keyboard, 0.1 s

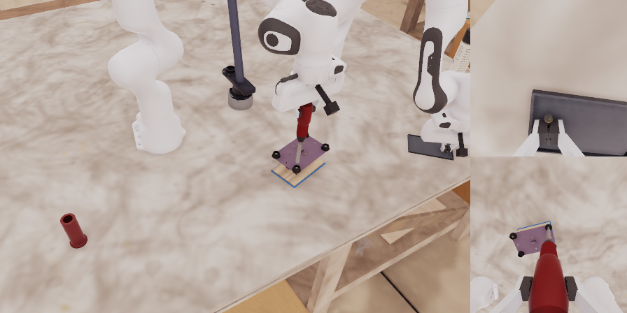R 188 641 835, 0 100 0, -87 0 -48, 37. L 737 929 993, 0 100 0, -99 0 13, 3. Camera 1705, 0 70 72, 100 0 0

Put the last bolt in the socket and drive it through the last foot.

R> x10 L> r2 x2
